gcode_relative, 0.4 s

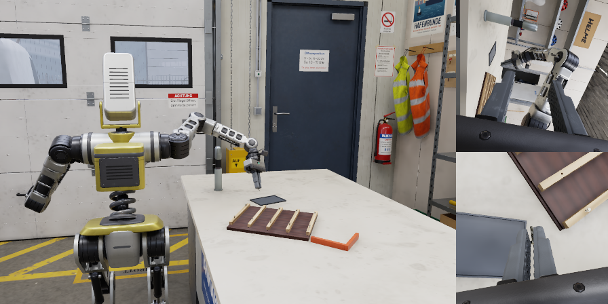R 131 -593 848, -54 -3 -84, -54 78 32, 6. L 399 73 971, 0 -100 0, 0 0 100, 40. Base. Camera -1454 -124 1301, 96 -20 -17, -20 -98 0

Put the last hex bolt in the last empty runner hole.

T1 G91 G1 X-26.7 Y2.4 Z12.9 A13.0 B-6.8 C5.7 S0.0
